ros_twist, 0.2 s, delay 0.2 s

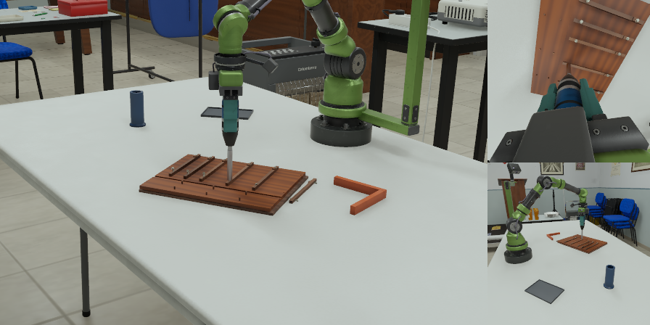R 483 154 156, 0 1 -100, -52 -85 -1, 37. Camera 1341 1396 598, -55 -76 -33, -81 58 2

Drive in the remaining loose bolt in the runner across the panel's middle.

twist: {linear: {x: 0.001, y: 0.003, z: -0.003}, angular: {x: 0.00, y: 0.00, z: 0.00}}
gripper: {position: 0.000}
